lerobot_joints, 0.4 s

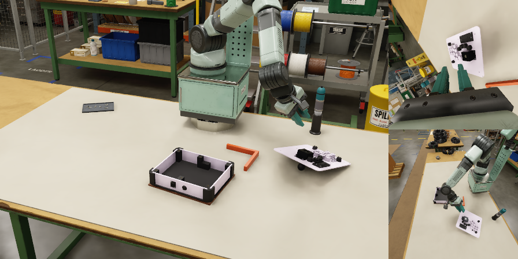R joints -56 49 -24 91 61 70 125, 304 407 220, -47 41 -78, 66 -42 -62, 24. Camera 1645 509 829, -84 -31 -45, -34 94 0
{"j1.pos": -56.2, "j2.pos": 48.6, "j3.pos": -24.3, "j4.pos": 91.4, "j5.pos": 61.4, "j6.pos": 70.4, "j7.pos": 125.4, "grip.pos": 26}

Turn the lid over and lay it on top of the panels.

{"j1.pos": -44.4, "j2.pos": 60.3, "j3.pos": -17.8, "j4.pos": 84.5, "j5.pos": 69.4, "j6.pos": 82.1, "j7.pos": 117.4, "grip.pos": 26}
